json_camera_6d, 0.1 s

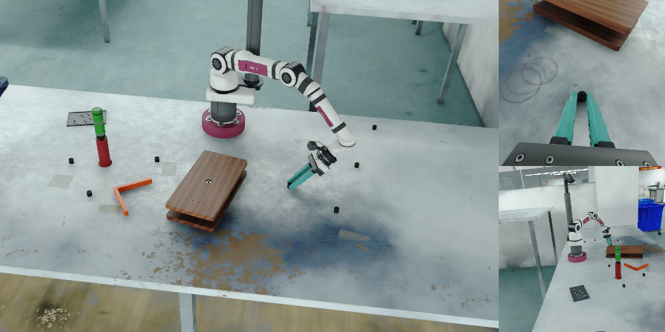R 146 61 1840, -72 61 32, -18 -61 77, 16. Camera 1191, 4 -79 -62
{"arm": {"position": [0.146, 0.061, 1.840], "rotation": [-0.669, -0.497, -0.553, -0.179, -0.614, 0.769], "gripper": 0.016}}

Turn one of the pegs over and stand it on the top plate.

{"arm": {"position": [0.143, 0.055, 1.834], "rotation": [-0.675, -0.488, -0.554, -0.178, -0.620, 0.764], "gripper": 0.011}}
